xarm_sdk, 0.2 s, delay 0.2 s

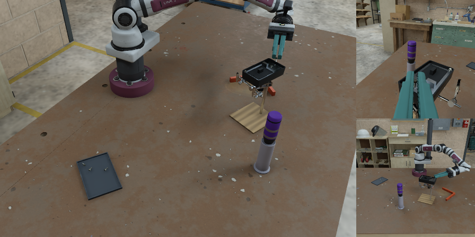R 499 103 229, 23 -96 -19, -97 -22 -4, 5. Camera 682 -855 767, -37 66 -66, 87 49 1
arm.set_servo_cartesian([498.9, 103.0, 229.0, -168.2, -78.9, -88.6])
arm.set_gripper_position(58)

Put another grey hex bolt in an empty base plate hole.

arm.set_servo_cartesian([500.2, 102.6, 225.0, -168.3, -78.8, -88.6])
arm.set_gripper_position(52)
